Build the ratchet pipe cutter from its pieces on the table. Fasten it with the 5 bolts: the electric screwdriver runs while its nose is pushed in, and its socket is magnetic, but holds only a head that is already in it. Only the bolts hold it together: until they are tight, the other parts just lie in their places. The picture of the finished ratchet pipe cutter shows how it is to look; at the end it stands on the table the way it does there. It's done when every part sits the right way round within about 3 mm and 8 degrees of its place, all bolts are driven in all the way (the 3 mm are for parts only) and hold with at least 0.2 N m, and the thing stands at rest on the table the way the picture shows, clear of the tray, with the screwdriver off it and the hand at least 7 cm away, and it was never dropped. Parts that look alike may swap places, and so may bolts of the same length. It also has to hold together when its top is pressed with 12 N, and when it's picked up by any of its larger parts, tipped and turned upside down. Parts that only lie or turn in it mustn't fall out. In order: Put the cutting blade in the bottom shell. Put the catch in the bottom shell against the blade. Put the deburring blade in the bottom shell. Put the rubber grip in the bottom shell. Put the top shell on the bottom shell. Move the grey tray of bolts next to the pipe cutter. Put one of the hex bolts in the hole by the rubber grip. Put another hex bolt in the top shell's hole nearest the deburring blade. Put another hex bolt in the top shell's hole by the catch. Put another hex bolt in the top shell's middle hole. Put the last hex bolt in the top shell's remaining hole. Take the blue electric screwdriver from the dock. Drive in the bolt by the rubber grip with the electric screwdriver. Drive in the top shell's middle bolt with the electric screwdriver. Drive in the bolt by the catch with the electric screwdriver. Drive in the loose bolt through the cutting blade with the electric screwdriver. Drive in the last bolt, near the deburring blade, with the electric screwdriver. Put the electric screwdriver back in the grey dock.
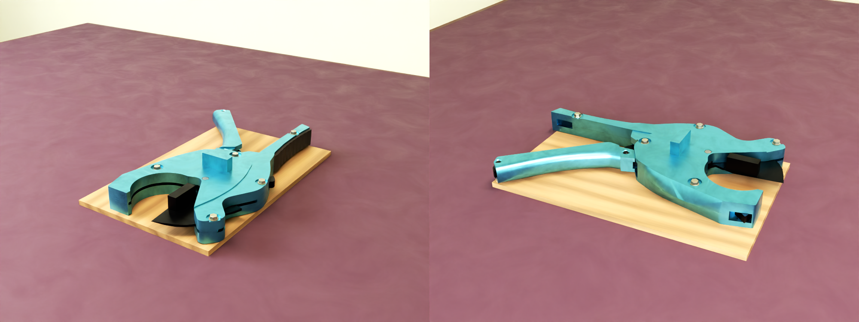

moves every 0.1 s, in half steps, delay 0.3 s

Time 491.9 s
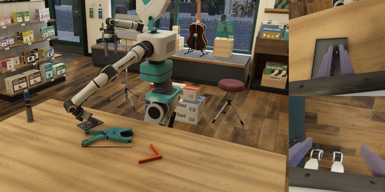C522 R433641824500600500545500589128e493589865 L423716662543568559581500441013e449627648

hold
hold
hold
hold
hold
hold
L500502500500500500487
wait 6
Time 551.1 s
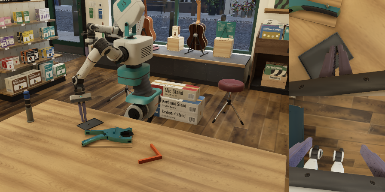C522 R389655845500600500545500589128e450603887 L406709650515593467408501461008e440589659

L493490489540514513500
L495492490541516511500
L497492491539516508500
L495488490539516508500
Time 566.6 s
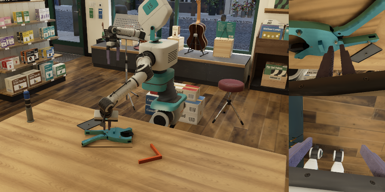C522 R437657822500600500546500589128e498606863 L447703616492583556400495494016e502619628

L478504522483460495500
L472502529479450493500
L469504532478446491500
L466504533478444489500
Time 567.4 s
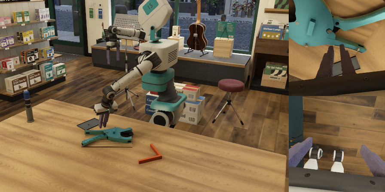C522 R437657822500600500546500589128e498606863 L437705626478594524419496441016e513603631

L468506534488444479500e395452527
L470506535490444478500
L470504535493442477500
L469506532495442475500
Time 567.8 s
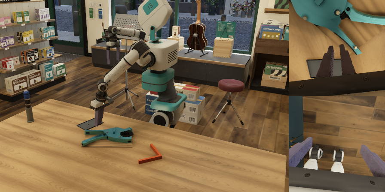C522 R437656822500600500546500589128e498606863 L430706633485599505450497414016e497588636

L466506533498442474500
L466508533502444475500
L466508533503444476500
L468506536505444477500
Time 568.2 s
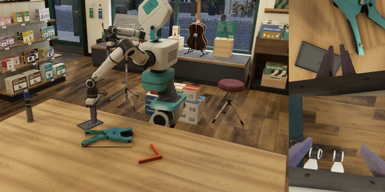C522 R437657823500600500546500589128e498605863 L423707641504600497489497401016e477586640

L468506536507444477500
L468506534509446478500
L468504534513446479500
L468504534514446481500
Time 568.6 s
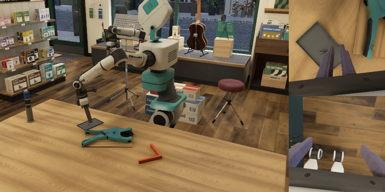C522 R437657822500600500546500589128e498605863 L416708648522597506531498405016e465600639

L468506534516444482500
L466508533518444483500
L466510535519446485500
L465508537521446488500
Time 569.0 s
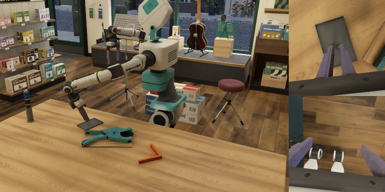C522 R437656822500600500546500589128e498605863 L409709656531591527567499426016e460621638

L466506535522446490500
L466506533523446495500
L467504531522448497500
L470502528521452498500
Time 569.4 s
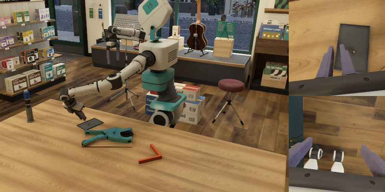C522 R437657823500600500546500589128e498605863 L402711663524582552591499459016e458638642

L476502522517462499500e526494485
L485502514511474499500
L491502508506484500500
L495502503504494501500
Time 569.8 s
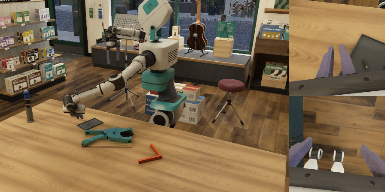C522 R437657822500600500546500589128e498605863 L395712670503571570600500496016e461639639

hold
hold
hold
hold
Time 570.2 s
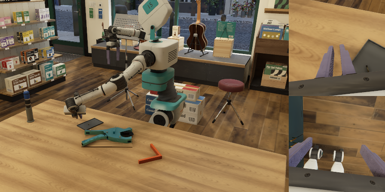C522 R437657822500600500546500589128e498605863 L393712671496568573600500505016e464638638

hold
B497500500
B485500500
B469500501
R504496495 L505496497 B457500502
L506498495 B455500502
L501500498 B463500501
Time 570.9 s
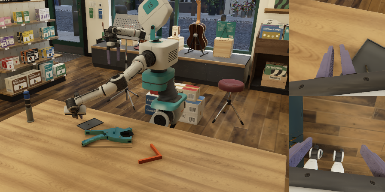C522 R439657822500600499546500589128e500605862 L395712671496568573600500505016e466639637

R499502504 B479500500
L494502505
hold
hold
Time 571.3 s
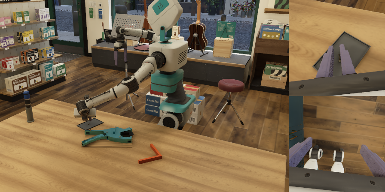C522 R455656812500600500546500589128e515605854 L412712661496568573600500506016e483638628

hold
L503498499
hold
hold
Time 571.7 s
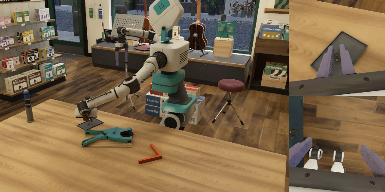C522 R456657812500600500546500589128e517605854 L413712661496568573600500506016e484639628

hold
hold
hold
hold
hold
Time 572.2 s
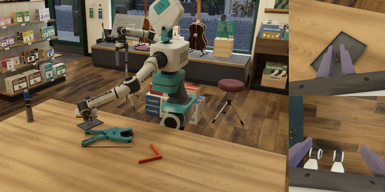C522 R456656812500600500546500589128e517605854 L413712661496568573600500506016e484638628

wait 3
L499500497
L498500493
L497502491
L495502490
L495502490
L497500491
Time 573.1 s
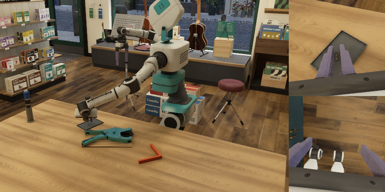C522 R456656812500600500546500589128e517605853 L413712660496568573600500506016e484639628

hold
L499500497
hold
hold
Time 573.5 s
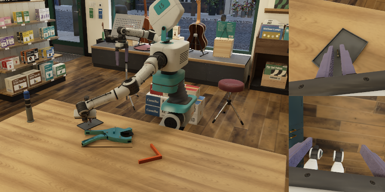C522 R456656812500600500546500589128e517605853 L412712658496568573600500506016e482641629

hold
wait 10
L500500500500498500503
L500506500
L501510498500500500497
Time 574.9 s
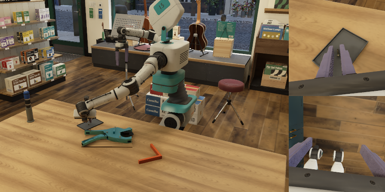C522 R456656812500600500546500589128e517605853 L412712658496568573600500506016e482641629

L501516498
L501518498
L501514498
L501510498
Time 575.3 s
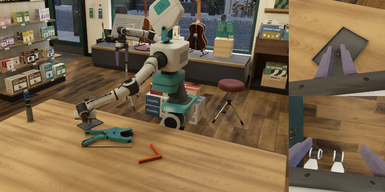C522 R456656812500600500546500589128e517605853 L412713657495568573600500506019e482642630

hold
hold
hold
hold
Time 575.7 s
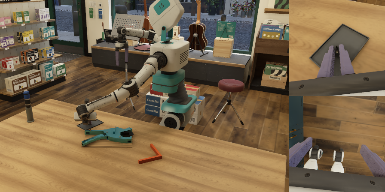C522 R456656812500600500546500589128e517605853 L412716657495568573600500506013e482645631

hold
hold
hold
hold
hold
hold
hold
L500500500500500500487
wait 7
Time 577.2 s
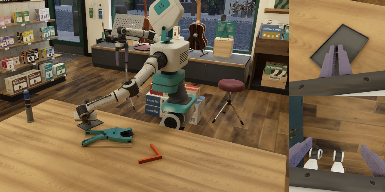C522 R456656812500600500546500589128e517605853 L412716657495568573600500506008e482645631

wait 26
L500498500
L500496500
L500490500
L500484500500502500500
L505482497496510501500
L510482495492520499500
L522488490487534500500
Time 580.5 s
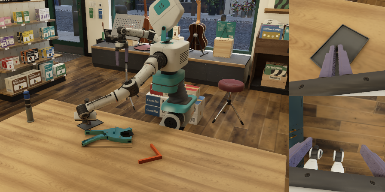C522 R456656812500600500546500589128e517605853 L412715657495568573600500506008e482644630

L531492489482546503500
L536492486480552504500
L536492486479556506500
L538494487478558510500
